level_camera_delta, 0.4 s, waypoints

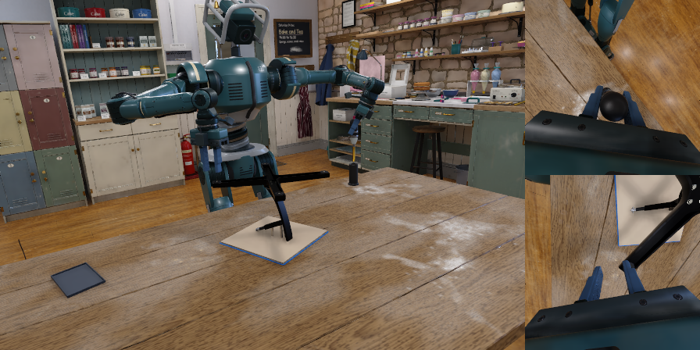R -173 275 1083, 0 100 0, 86 0 -51, 36. L 373 273 1574, -42 90 15, 34 1 94, 34. Base. Camera 515, -2 27 96, 100 6 0

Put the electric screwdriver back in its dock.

R500500500 L500546500500500500466 B500500500
